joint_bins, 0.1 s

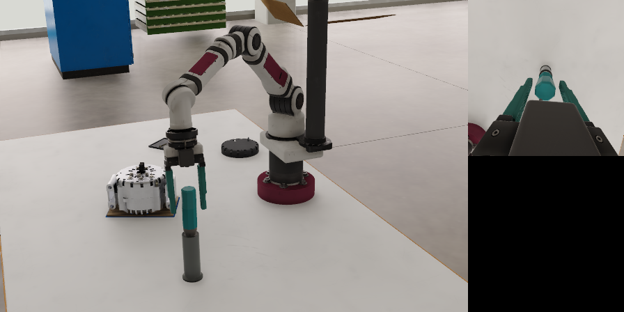R joints -37 42 70 -13 74 -71, 397 334 941, 1 16 -99, 99 -11 -1, 56. Camera 748 1583 1561, -32 -87 -36, -93 36 -2

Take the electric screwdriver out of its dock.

128 131 130 130 123 130 179
